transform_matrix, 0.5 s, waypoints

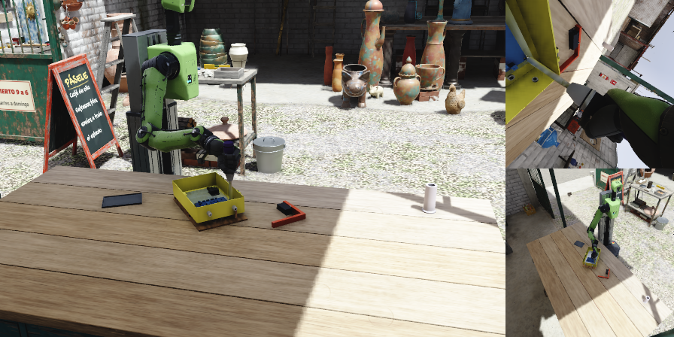R 638 -574 961, 44 -89 -13, 88 45 -12, 0, tips 36 62 103, 20 35 71, 6 34 71, -9 30 66. Base. Camera 1462 -1962 1590, -43 82 -37, 89 45 -3
matrix: -0.163 0.883 0.441 0.638 0.059 0.455 -0.889 -0.574 -0.985 -0.119 -0.126 0.961; gripper: 0.000; thumb: 0.036 0.062 0.103; index: 0.020 0.035 0.071; middle: 0.006 0.034 0.071; ring: -0.009 0.030 0.066
base: 0.000 0.000 0.000

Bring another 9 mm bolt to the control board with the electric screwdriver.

matrix: -0.171 0.885 0.433 0.636 0.056 0.447 -0.893 -0.572 -0.984 -0.129 -0.126 0.972; thumb: 0.034 0.066 0.102; index: 0.022 0.046 0.056; middle: 0.005 0.043 0.058; ring: -0.010 0.041 0.053
